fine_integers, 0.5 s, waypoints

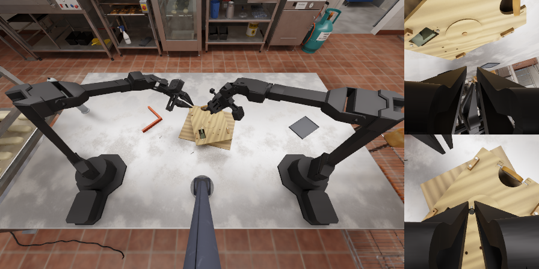R 335 -35 918, 25 44 -86, 80 -59 -8, 6. L 360 53 912, -11 -80 -59, 89 -35 29, 11. Head 0 60. Camera -93 0 1412, 50 0 -87, 0 -100 0
33489,-3526,91792,-24887,-12227,-6210,602,36016,5278,91222,19964,11623,-7239,1076,6,10462

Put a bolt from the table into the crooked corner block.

29288,-10520,88104,-25814,-14428,-3699,0,35696,7721,90552,22342,8556,-5256,2246,6,10462
